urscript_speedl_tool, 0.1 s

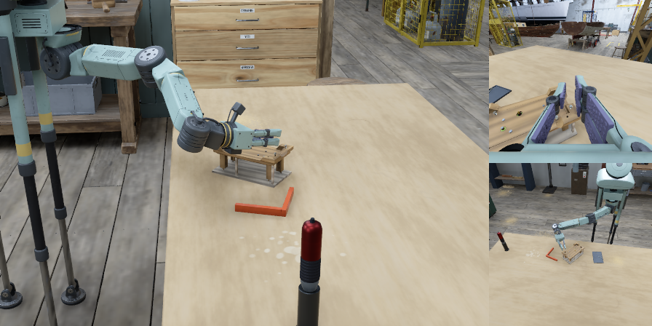R 70 612 1548, 80 24 56, 57 0 -82, 16. Base. Camera 760, 0 41 91, 100 0 0

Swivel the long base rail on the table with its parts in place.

speedl(in_tool([0.053, -0.030, 0.000, -0.40, -0.52, 0.20]), a=5)
rq_move(137)
set_base([0.000, 0.000, 0.00])
